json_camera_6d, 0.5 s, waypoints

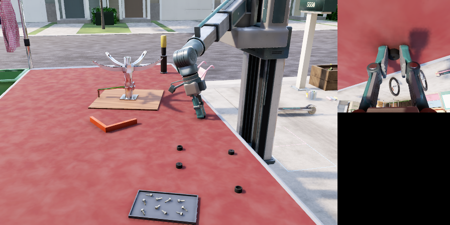R 128 2 1204, 29 93 24, 36 -34 87, 18. Base. Camera 456, 0 -93 -36
{"arm": {"position": [0.128, 0.002, 1.204], "rotation": [-0.885, 0.164, 0.436, 0.364, -0.338, 0.868], "gripper": 0.018}, "base": [0.000, 0.000, 0.000]}

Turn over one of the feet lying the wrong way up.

{"arm": {"position": [0.109, -0.003, 1.173], "rotation": [-0.929, 0.003, 0.371, 0.345, -0.360, 0.867], "gripper": 0.013}, "base": [0.000, 0.000, 0.000]}
